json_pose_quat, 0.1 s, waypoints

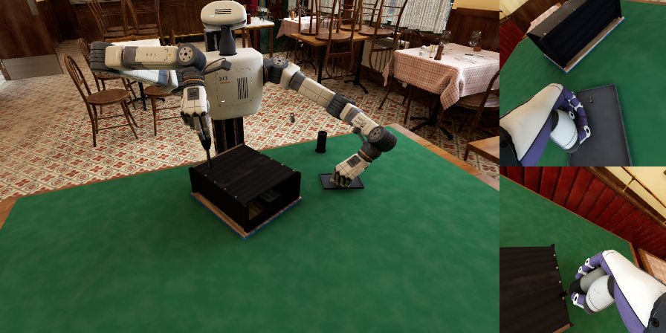R 553 -197 1041, -1 8 -100, 96 -28 -4, 25, tips 16 23 124, 24 62 125, 7 65 125, -11 44 56, -22 41 51. L 609 272 765, -16 -2 -99, -8 100 0, 0, tips 17 -38 105, 19 -51 107, 6 -45 64, -10 -42 57, -22 -41 52. Base. Camera 1362 -283 1441, -81 22 -55, 29 96 -4
{"right": {"position": [0.553, -0.197, 1.041], "rotation": [0.037, -0.800, -0.599, -0.019], "gripper": 0.025, "thumb": [0.016, 0.023, 0.124], "index": [0.024, 0.062, 0.125], "middle": [0.007, 0.065, 0.125], "ring": [-0.011, 0.044, 0.056], "little": [-0.022, 0.041, 0.051]}, "left": {"position": [0.609, 0.272, 0.765], "rotation": [0.081, 0.042, -0.996, 0.004], "gripper": 0.000, "thumb": [0.017, -0.038, 0.105], "index": [0.019, -0.051, 0.107], "middle": [0.006, -0.045, 0.064], "ring": [-0.010, -0.042, 0.057], "little": [-0.022, -0.041, 0.052]}, "base": [0.000, 0.000, 0.000]}

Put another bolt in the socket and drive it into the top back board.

{"right": {"position": [0.565, -0.105, 1.058], "rotation": [0.069, -0.801, -0.594, -0.040], "gripper": 0.010, "thumb": [0.017, 0.048, 0.117], "index": [0.022, 0.053, 0.123], "middle": [0.006, 0.052, 0.120], "ring": [-0.011, 0.044, 0.055], "little": [-0.021, 0.040, 0.052]}, "left": {"position": [0.609, 0.272, 0.789], "rotation": [0.161, 0.134, -0.977, 0.033], "thumb": [0.018, -0.040, 0.104], "index": [0.019, -0.049, 0.106], "ring": [-0.011, -0.042, 0.057], "little": [-0.021, -0.040, 0.053]}}
